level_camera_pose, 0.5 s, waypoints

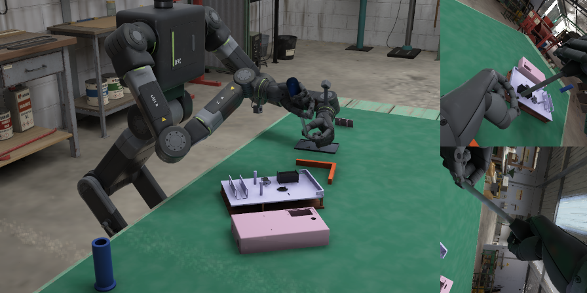R 241 480 1453, 34 39 -85, 93 -27 25, 0, tips 17 48 122, 23 58 124, 5 51 124, -10 37 75, -23 36 72. L 264 596 1565, -82 28 -51, -56 -17 81, 0, tips 18 -39 106, 20 -51 108, 6 -45 63, -10 -43 56, -22 -42 51. Base. Camera 719, 0 37 93, 100 1 0
R560620613534539415593473525000t500500500i500500500m500500500r500500500l500500500 L566649641418528449444483581000t500500500i500500500m500500500r500500500l500500500 B500500500

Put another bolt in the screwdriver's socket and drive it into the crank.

R560620613534540415593473525000t500505498i500498499m500498498r500504491l501503487 L566647641419528449444483581000t501487491i502513490
